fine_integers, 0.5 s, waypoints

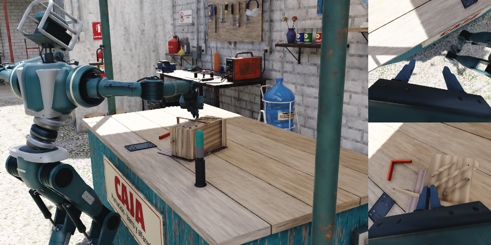R 506 -453 181, 59 19 -78, 31 -95 0, 6. L 391 324 273, 11 -32 -94, -94 -34 0, 69. Base. Camera -1024 -1475 599, 79 56 -24, 57 -82 -3
50570,-45303,18054,-28363,-4459,-9940,613,39143,32361,27297,23849,-16759,4148,6947,0,0,0

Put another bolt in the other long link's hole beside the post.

50577,-45316,17346,-28353,-4467,-9948,0,39144,32362,27296,23849,-16759,4147,6947,8,13,1
